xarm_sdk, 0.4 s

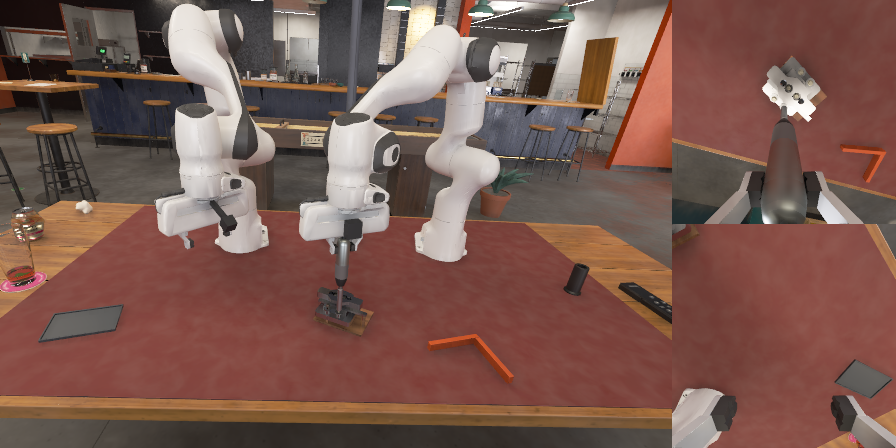R 440 -343 221, 0 0 -100, 71 -71 0, 80. L 473 -34 226, 0 1 -100, -34 94 1, 32. Camera 1167 -93 597, -91 5 -41, 3 100 6
right.set_servo_cartesian([439.5, -343.4, 220.6, -179.8, 0.1, 45.0])
right.set_gripper_position(845)
left.set_servo_cartesian([473.5, -34.1, 226.5, 179.4, 0.2, -159.9])
left.set_gripper_position(335)

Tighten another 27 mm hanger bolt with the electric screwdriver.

right.set_servo_cartesian([439.5, -343.6, 220.6, -179.8, 0.1, 45.0])
left.set_servo_cartesian([474.4, -32.4, 222.1, 179.8, 0.1, -160.0])
left.set_gripper_position(1)
